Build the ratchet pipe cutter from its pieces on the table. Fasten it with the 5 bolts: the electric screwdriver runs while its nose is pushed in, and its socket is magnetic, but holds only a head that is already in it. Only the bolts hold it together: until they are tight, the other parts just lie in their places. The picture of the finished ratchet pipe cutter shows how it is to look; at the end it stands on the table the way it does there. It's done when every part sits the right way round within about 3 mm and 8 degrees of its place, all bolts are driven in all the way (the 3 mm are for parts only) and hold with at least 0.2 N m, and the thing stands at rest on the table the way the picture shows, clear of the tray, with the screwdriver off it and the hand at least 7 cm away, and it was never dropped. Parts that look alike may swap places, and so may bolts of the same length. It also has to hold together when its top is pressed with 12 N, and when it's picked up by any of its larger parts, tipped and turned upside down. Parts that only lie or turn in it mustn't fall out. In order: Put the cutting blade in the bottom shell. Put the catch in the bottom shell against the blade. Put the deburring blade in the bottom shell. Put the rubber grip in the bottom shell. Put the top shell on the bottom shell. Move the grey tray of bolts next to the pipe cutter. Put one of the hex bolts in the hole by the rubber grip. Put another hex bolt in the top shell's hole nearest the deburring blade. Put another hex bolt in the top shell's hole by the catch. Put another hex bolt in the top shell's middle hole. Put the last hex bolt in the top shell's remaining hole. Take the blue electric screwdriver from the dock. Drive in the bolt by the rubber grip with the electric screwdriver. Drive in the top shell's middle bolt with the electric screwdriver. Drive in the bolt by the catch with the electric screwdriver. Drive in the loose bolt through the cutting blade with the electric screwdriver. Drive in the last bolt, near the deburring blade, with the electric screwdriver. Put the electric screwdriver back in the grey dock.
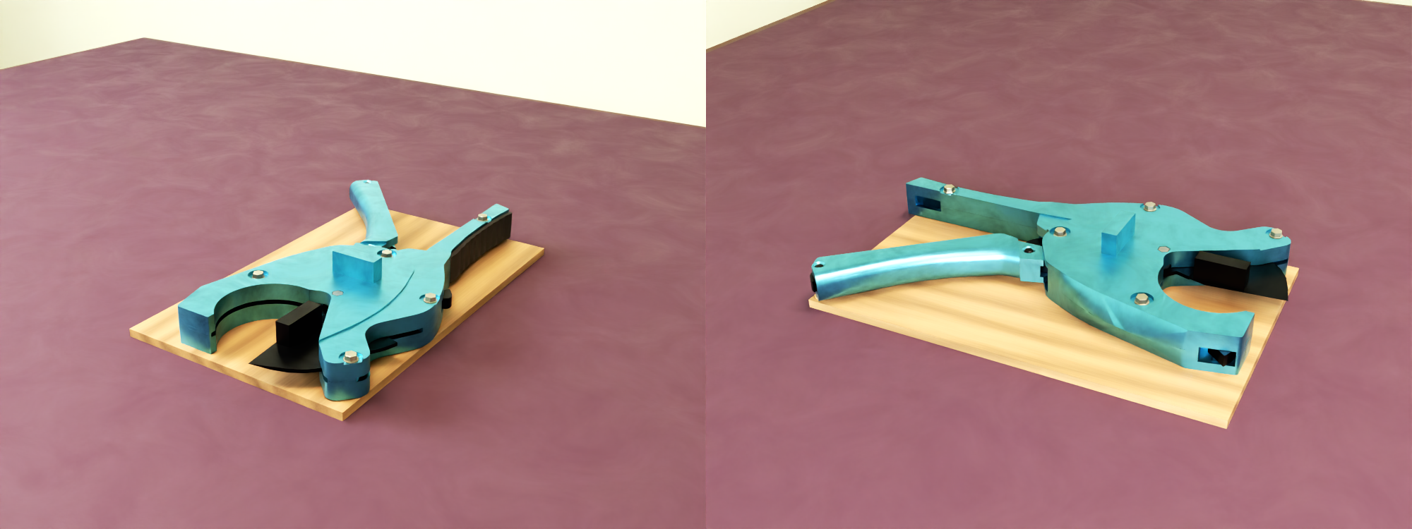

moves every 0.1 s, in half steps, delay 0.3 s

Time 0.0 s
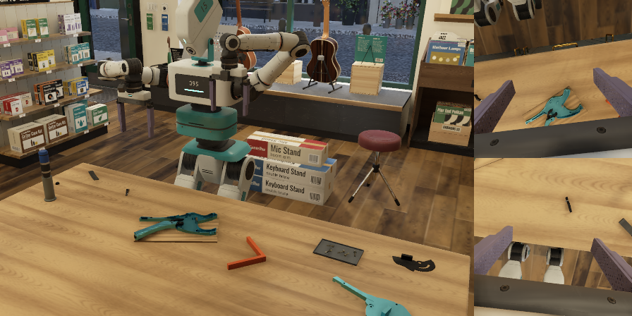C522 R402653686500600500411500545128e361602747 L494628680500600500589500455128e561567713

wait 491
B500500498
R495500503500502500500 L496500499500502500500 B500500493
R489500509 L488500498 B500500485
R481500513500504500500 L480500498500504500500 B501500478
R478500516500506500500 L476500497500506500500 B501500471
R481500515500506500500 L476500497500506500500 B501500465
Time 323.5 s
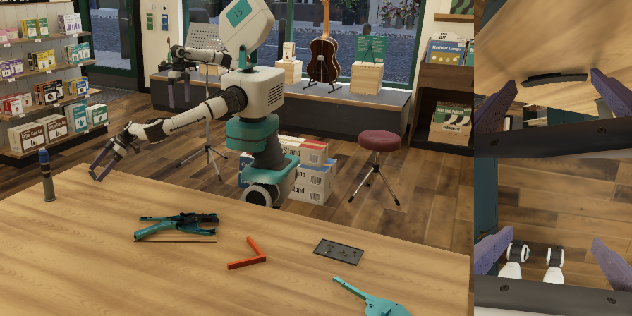C522 R428660824500600500545500589128e489609866 L341716724438571467550504414120e421650684

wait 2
L500500500500500500460
L500500500500500500460
L500500500500500500460
hold
L500500500500500500460
L500500500500500500490
L500500500500500500490
L500500500500500500490
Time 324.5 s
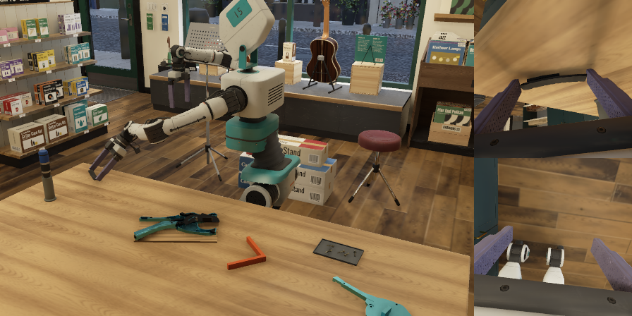C522 R428660824500600500545500589128e489609866 L341716724438571467550504414106e421650684

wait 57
L500498500
L501494498500498500500
L502490494501496498500
L507490483503488497500
L512492470504478493500
L516492455507466490500
L523492442511454487500
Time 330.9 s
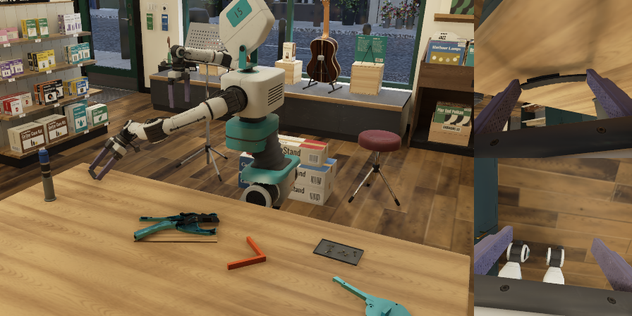C522 R428660825500600500545500589128e489609866 L341714723439571465552503415106e421649684

L527492435515446486500
L529494436517442486500
L527496435519442487500
L526496437518444489500
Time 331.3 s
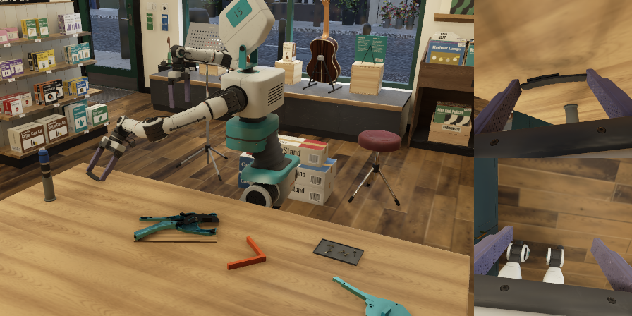C522 R428660824500600500545500589128e489609866 L345713712456578456575504434106e421648684

L526498437519444493500
L528500438520444496500
L533500437520444496500
L535496438521444498500
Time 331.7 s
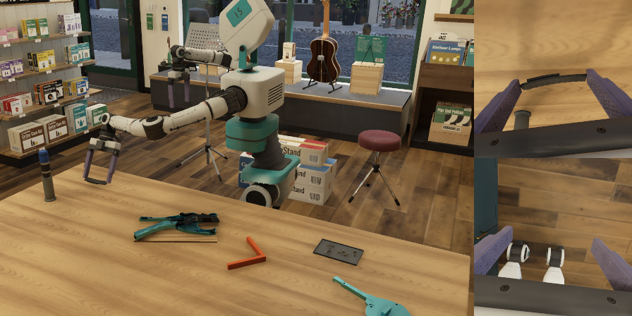C522 R428660824500600500545500589128e489609866 L351712698484588455596503472106e421646683

L536494440520442502500
L538496441522442505500
L537498444521444507500
L538498447520444509500
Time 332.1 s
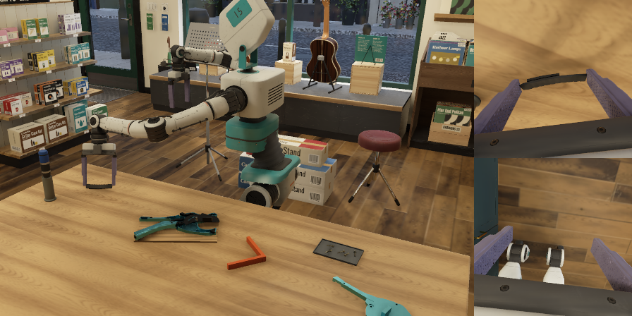C522 R428660825500600500545500589128e489609866 L359711685502594466599503515106e423645675

L537496449518444510500
L537496451517444512500
L538498453517442514500
L540496454515442517500
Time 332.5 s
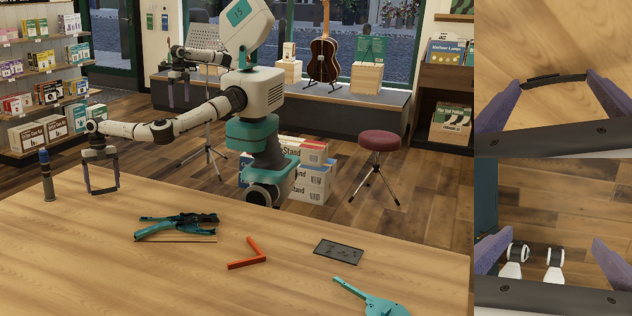C522 R428660824500600500545500589128e489609866 L367711673508598484583503556106e431643661

L542496455513444519500
L544496453511444518500
L546498456509444518500
L544498460507442519500
